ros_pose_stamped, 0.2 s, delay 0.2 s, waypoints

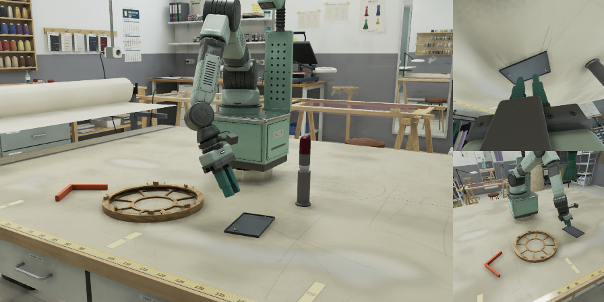R 440 200 89, -7 43 -90, -100 2 9, 19. Camera 1460 827 465, -83 -52 -22, -53 85 0
pose: {position: {x: 0.4398, y: 0.2005, z: 0.0894}, orientation: {x: -0.675, y: 0.703, z: 0.182, w: 0.126}}
gripper: {position: 0.0192}

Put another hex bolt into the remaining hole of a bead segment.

pose: {position: {x: 0.4131, y: 0.2428, z: 0.0794}, orientation: {x: -0.750, y: 0.650, z: 0.118, w: 0.022}}
gripper: {position: 0.0208}
